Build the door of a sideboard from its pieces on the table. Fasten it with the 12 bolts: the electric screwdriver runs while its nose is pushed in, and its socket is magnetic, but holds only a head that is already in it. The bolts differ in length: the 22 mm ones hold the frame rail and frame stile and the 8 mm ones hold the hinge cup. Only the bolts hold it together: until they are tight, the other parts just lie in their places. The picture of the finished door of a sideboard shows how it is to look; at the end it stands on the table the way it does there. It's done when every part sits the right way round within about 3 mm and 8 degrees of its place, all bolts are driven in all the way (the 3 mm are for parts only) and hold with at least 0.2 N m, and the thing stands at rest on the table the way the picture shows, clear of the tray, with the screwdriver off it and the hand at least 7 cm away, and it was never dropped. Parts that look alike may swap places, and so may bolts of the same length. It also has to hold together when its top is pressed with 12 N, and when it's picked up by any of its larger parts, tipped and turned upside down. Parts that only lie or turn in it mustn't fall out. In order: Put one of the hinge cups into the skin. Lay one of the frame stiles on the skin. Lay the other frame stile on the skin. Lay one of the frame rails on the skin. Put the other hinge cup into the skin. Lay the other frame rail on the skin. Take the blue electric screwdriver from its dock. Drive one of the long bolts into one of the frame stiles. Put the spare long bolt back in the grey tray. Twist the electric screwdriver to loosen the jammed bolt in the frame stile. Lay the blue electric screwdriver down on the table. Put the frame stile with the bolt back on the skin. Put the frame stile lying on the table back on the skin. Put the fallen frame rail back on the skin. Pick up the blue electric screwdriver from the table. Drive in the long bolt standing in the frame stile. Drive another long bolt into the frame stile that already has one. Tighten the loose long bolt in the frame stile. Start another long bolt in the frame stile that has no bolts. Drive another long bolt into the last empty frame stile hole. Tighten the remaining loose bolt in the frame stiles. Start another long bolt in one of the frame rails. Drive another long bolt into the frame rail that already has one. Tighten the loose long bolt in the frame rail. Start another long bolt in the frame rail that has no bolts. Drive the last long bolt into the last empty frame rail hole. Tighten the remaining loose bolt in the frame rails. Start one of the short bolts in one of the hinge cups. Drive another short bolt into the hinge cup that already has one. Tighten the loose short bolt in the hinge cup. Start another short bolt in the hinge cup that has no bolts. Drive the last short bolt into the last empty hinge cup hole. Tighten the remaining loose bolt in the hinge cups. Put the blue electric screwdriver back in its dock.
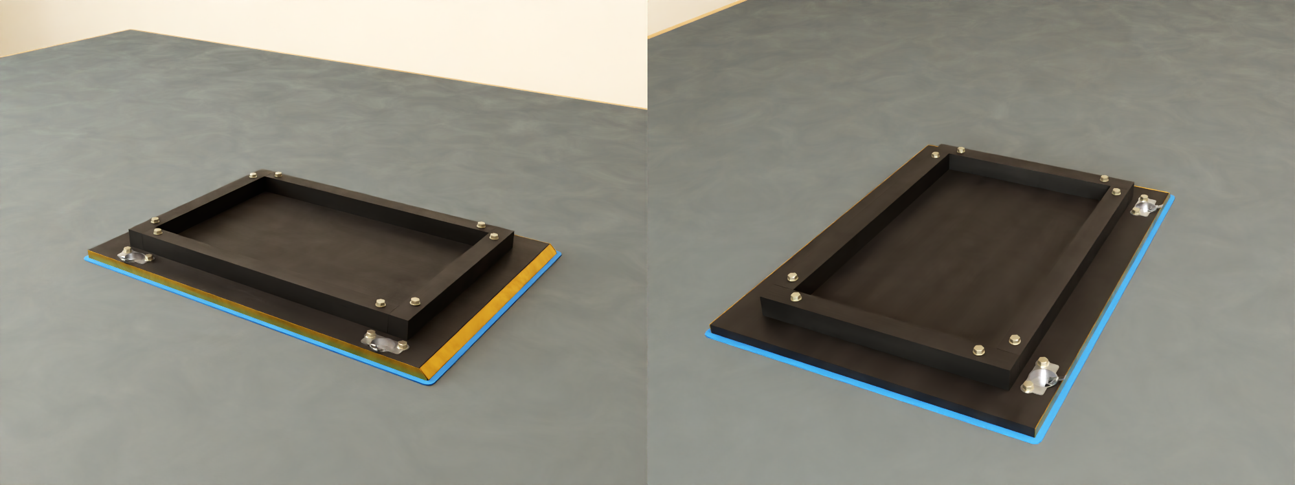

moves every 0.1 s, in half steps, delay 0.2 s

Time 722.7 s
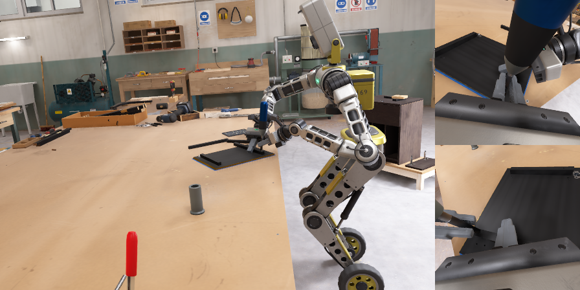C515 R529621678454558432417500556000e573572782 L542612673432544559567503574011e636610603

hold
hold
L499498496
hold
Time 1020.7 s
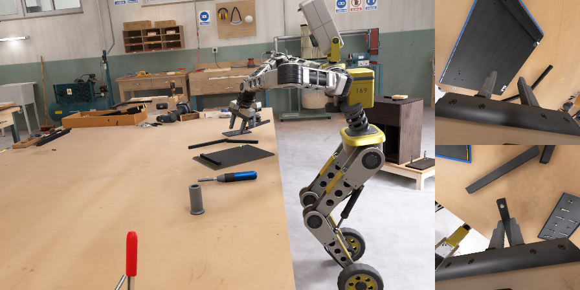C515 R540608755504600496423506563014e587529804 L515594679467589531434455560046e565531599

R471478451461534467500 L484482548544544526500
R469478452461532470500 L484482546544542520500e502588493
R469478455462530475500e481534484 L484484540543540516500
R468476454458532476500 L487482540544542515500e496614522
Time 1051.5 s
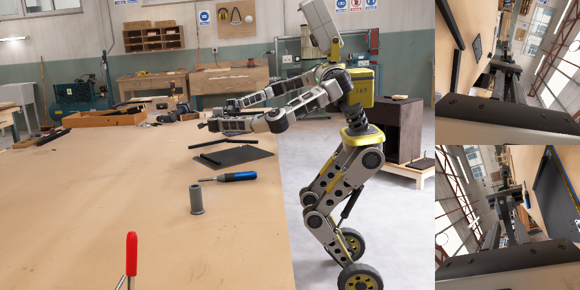C515 R510582717483500401500600500030e584567800 L502582718517500598500400500014e556576630

R499500496
hold
hold
R500500500500500500470
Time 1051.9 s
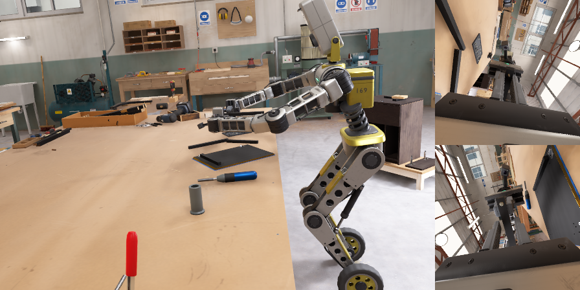C515 R510582715483500401500600500030e583568799 L502582718517500598500400500014e556576630

hold
hold
hold
hold
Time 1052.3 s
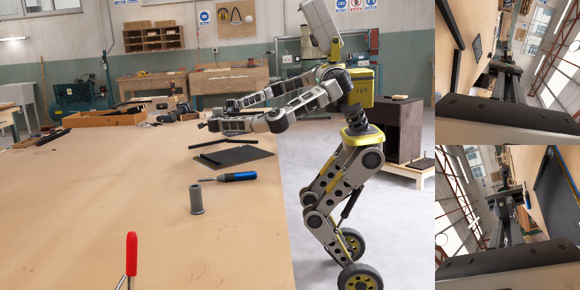C515 R510582715483500401500600500014e583568799 L502582718517500598500400500014e556576630

hold
hold
hold
hold
L500500500500500500531
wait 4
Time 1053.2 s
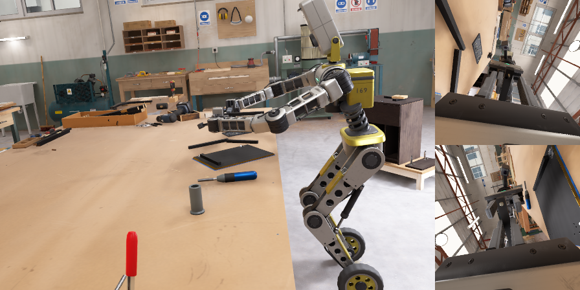C515 R510582715483500401500600500014e583568799 L502582718517500598500400500045e556576630

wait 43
L498500491
L496502480
L496502461499500498500
L497502444493500495500
R504502505503496500500 L502506432481498487500
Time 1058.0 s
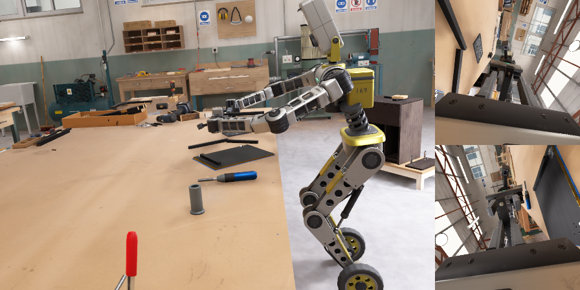C515 R510582715483500401500600500014e583568799 L502582715517500598500400500045e556576629

R509504511510490499500 L511512427468496478500
R517510522526480499500 L521518429454492468500
R528516532538470498500 L530520431443490462500
R537520542551462501500 L535522433439484460500
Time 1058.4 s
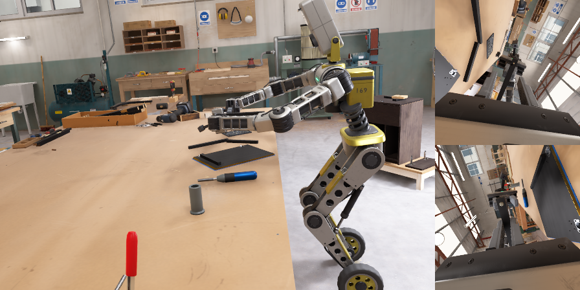C515 R511583716488506401501600505014e583566799 L503584701516515598487402517045e559573618

R540522550558458503500e476424484 L535520430439480460500
R540524555560456509500 L536520429440474462500
R541524557561454513500 L536520429439470466500
R541526562560452517500 L536522429438466469500
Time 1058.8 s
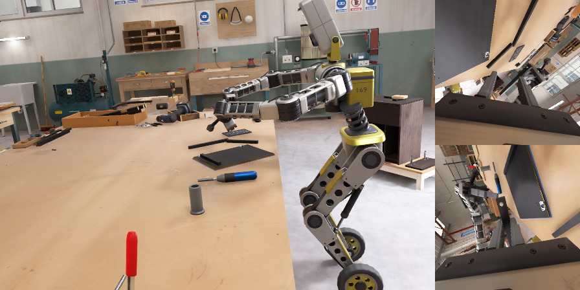C515 R518587726514542410493591541014e579553798 L510589686514551585457426552045e563560602

R539522564557452522500 L535518427441462472500
R537522564553454528500 L535518425442456476500
R534520563553454534500 L535518425440454480500
R528518563550454536500e524444516 L535516425442452484500
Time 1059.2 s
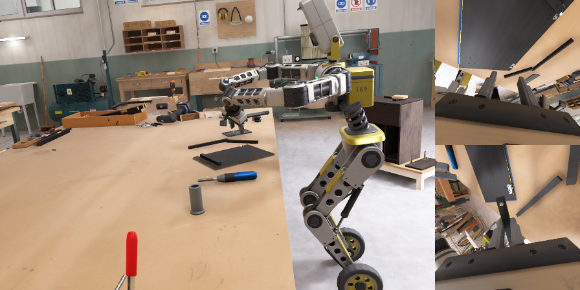C515 R527592739530577444462564567014e577541795 L518593671509581558429464561045e568547594

R524516561547454539500 L534516423444450490500
R520512557540458540500 L531514428448452495500
R519508550531462536500 L529508438453456498500
R513506536522472529500 L522504455466468500500
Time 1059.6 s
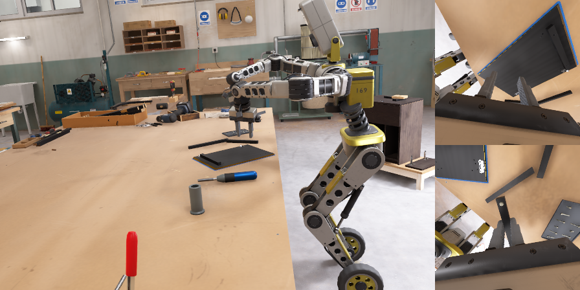C515 R532596753517597484427524564014e581530799 L525597654503597522408494540045e572541590

R508504522513482518500 L512502471480480501500
R504502510507492508500 L504502486490490501500
hold
L501500502
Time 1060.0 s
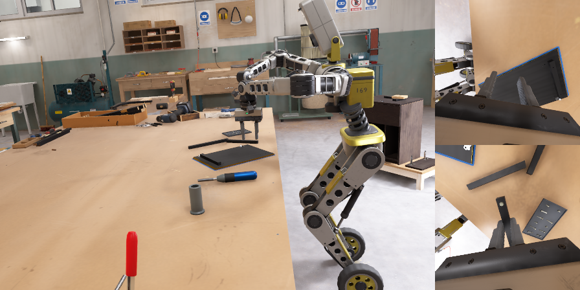C515 R535597759501600500414501551014e588525804 L529598646500600501402500520045e574538589

hold
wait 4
B500500498
R505500506500502500500 L497500508 B500500488
R514500522500506500500 L490500522500506500500e482490519 B500500472
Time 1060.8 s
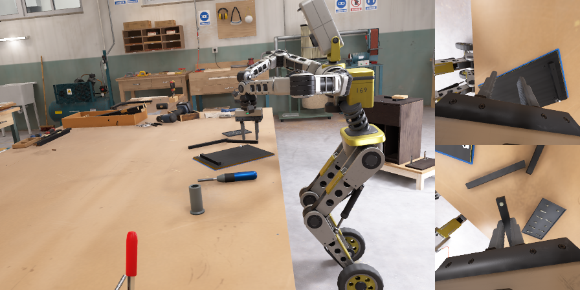C515 R535597760500600500414500551014e588525805 L529598646500600500402500520045e573538589

R524500540500510500500 L484500543500510500500 B500500455
R532500549500512500500 L482498555500512500500 B500500442
R535500544500512500500 L486500554499512498500 B500500435
R529500530500510500500 L490500540500510500500 B500500433
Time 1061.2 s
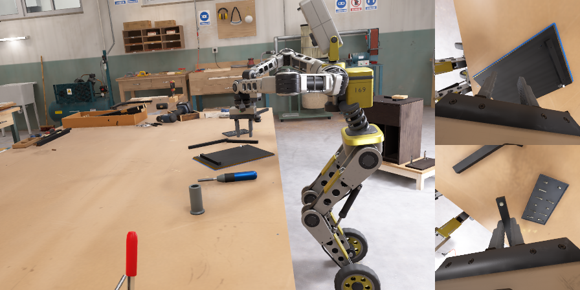C515 R545597775500600500423500563014e600525811 L523598663500600500406500534045e562536598

R516500515500506500500 L496500522 B500500436
R501500502 L498500501 B500500445
R487498488502496499500 L501500480500496500500 B500500459
R471500475502490499500 L502500459500492500500 B500500475
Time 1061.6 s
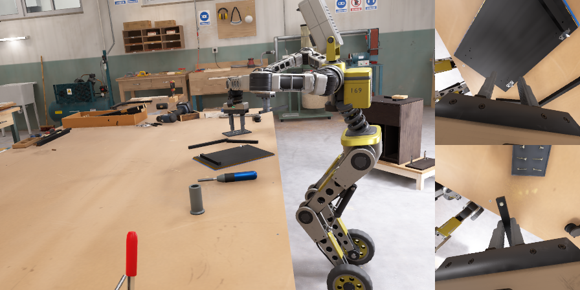C515 R568597797500600500441500581014e631526821 L518598694501600500417501556045e541536623

R456500467500488500500 L500500445500488500500
R453500464500488500500 L500500442500488500500
R464500470500490500500e459492480 L502500453500490500500
R478498484500492500500 L502500475500494500500
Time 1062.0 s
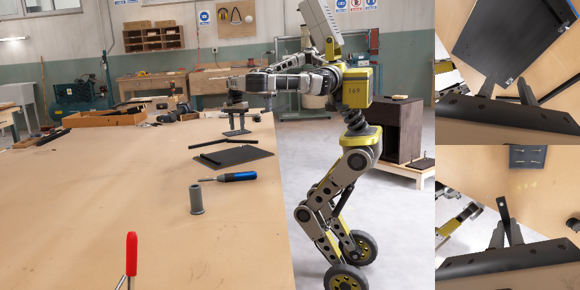C515 R567597797500600500441500581014e635525820 L518598693501600500417501556045e537537626

R490498495 L502500490500496500500
R496500498 L500500497
L499500498
Le501492502
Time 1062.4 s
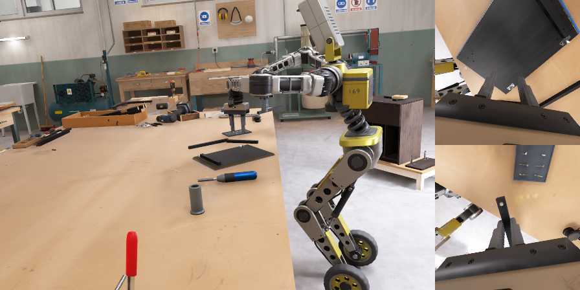C515 R563597793501600500437500578014e629524817 L519598688500600500415500552045e540538620

hold
hold
R500500500 L500500500
L500502500500500500497
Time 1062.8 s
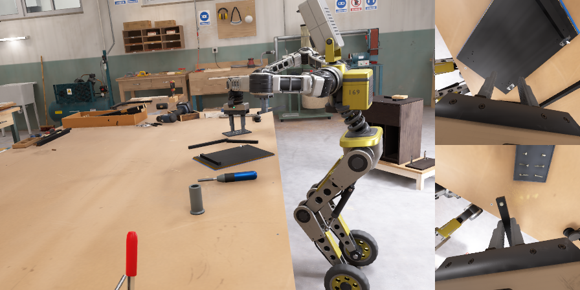C515 R563597793500600500437500578014e629525817 L519598688500600500415500552045e540537620

L494502500500496500500
L483502499500488500500
L462506499500476500500
L441512496500462500500
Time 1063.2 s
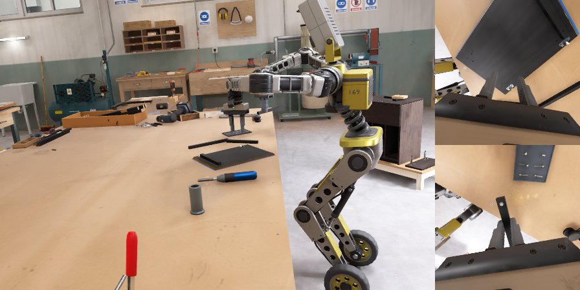C515 R563597793500600500437500578014e629525817 L518598688500600500414500551042e540537620

L425518493500452500500
L414518492500444500500
L407516493500440500500
L404516493500438500500
